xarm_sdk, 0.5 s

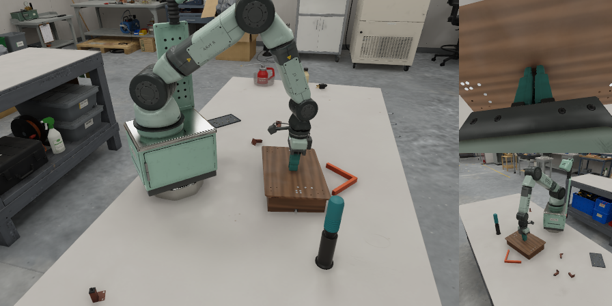R 213 362 85, -2 -5 -100, -86 51 0, 7. Camera 920 -245 697, -76 39 -52, 46 89 -2
arm.set_servo_cartesian([213.0, 362.4, 84.8, -179.7, -2.9, -120.8])
arm.set_gripper_position(66)

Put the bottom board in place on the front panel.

arm.set_servo_cartesian([213.2, 364.0, 81.8, -179.7, -0.9, -120.7])
arm.set_gripper_position(0)
